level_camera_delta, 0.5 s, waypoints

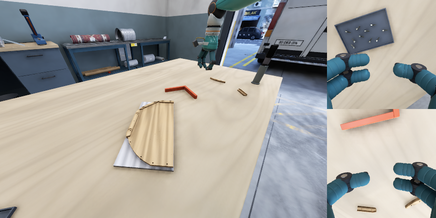R 216 167 586, 0 100 -1, -16 1 99, 30, tips 0 -24 129, 12 23 131, -12 23 131. L -316 141 -20, -1 100 0, 99 1 -17, 30, tips 0 24 129, 12 -23 131, -12 -23 131. Base. Head -45 36. Camera 292, 0 59 81, 100 0 0

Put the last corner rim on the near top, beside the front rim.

R507498504501499499499t500500500i500500500m500500500 L500500500500500500501t500500500i500500500m500500501 B500499500
